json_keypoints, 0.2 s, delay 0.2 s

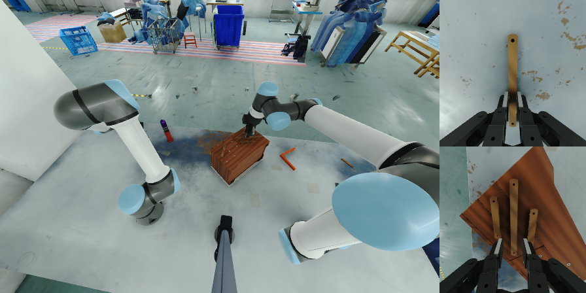R 490 -62 252, 7 15 -99, -98 -18 -10, 30. L 566 714 25, 0 0 -100, 99 -14 0, 11. Camera -87 11 856, 60 9 -80, 15 -99 0
{"right": {"points": [480.9, -79.6, 370.2, 514.5, -57.4, 254.4, 465.3, -66.6, 249.3]}, "left": {"points": [565.9, 714.4, 145.3, 581.0, 712.0, 25.3, 550.3, 716.4, 25.3]}}

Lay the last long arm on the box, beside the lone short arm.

{"right": {"points": [454.7, -107.0, 377.7, 505.1, -60.4, 276.1, 457.6, -67.8, 261.5]}, "left": {"points": [564.7, 714.4, 153.3, 574.7, 711.8, 33.3, 554.6, 714.7, 33.3]}}
